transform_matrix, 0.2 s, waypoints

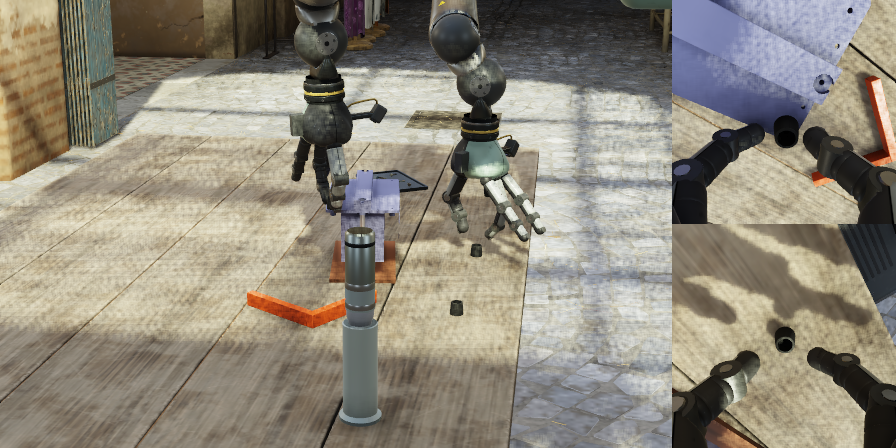R 308 -54 49, 0 0 -100, -87 50 0, 34, tips 0 -27 145, 23 102 129, 0 25 146, -23 103 129. L 515 103 132, -5 -3 -100, -50 87 0, 27, tips 0 23 145, 23 -103 129, 0 -22 147, -23 -103 129. Camera 193 1647 568, 19 -94 -29, -98 -20 -1
right matrix: -0.498 -0.867 0.001 0.308 -0.867 0.498 -0.004 -0.054 0.003 -0.003 -1.000 0.049; gripper: 0.034; thumb: 0.000 -0.027 0.145; index: 0.023 0.102 0.129; middle: 0.000 0.025 0.146; ring: -0.023 0.103 0.129
left matrix: -0.866 -0.498 -0.046 0.515 -0.497 0.867 -0.030 0.103 0.054 -0.003 -0.999 0.132; gripper: 0.027; thumb: 0.000 0.023 0.145; index: 0.023 -0.103 0.129; middle: 0.000 -0.022 0.147; ring: -0.023 -0.103 0.129

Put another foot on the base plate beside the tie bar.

right matrix: -0.498 -0.867 0.001 0.307 -0.867 0.498 -0.004 -0.054 0.003 -0.003 -1.000 0.038; ring: -0.023 0.102 0.129
left thumb: 0.000 0.024 0.145; middle: 0.000 -0.021 0.147; ring: -0.023 -0.102 0.130
